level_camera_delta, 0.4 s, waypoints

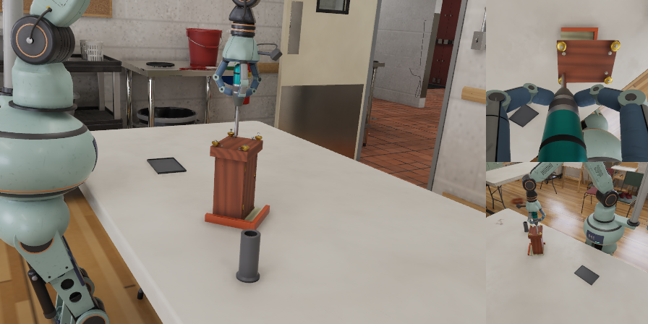R -2 192 1178, -3 100 -2, -76 -3 -65, 28, tips 0 -26 132, 18 8 131, -19 8 131. Base. Camera 494, 2 29 96, 100 -6 0

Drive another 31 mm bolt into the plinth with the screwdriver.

R500504499500500501485t500512494i492496495m514488489
